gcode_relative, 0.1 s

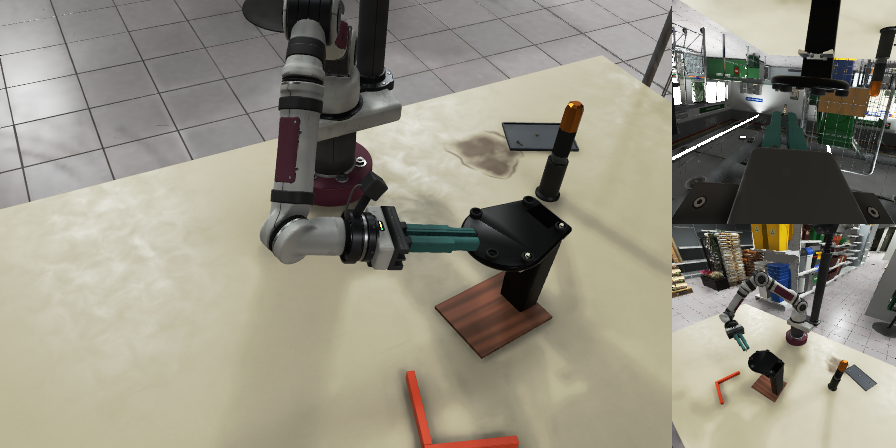R 445 -5 238, 25 95 -18, -97 26 0, 6. Camera 937 -445 871, -65 32 -69, 42 91 2

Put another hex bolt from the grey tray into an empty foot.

G91 G1 X2.6 Y10.5 Z-1.4 A0.0 B0.0 C0.0 S5.5
